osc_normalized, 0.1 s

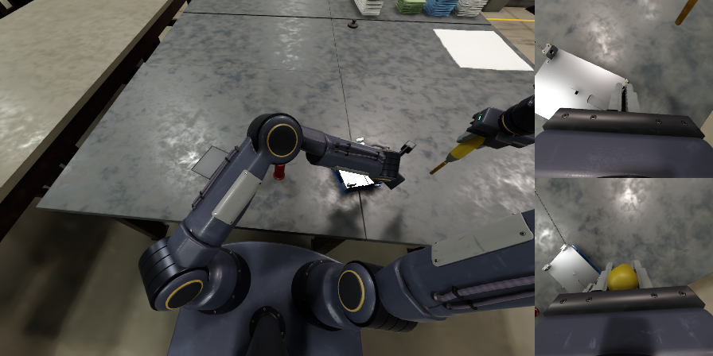R 466 -519 271, 38 -16 -91, -40 -92 0, 34. L 449 -367 96, 41 -47 -78, -79 -62 -4, 6. Base. Camera 40 4 691, 51 6 -86, 11 -99 0

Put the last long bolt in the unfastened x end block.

[0.000, 0.000, 0.000, 0.000, 0.000, 0.000, 0.99, 0.001, 0.001, -0.012, -0.009, -0.002, -0.002, 1.00, 0.000, 0.000, 0.000]
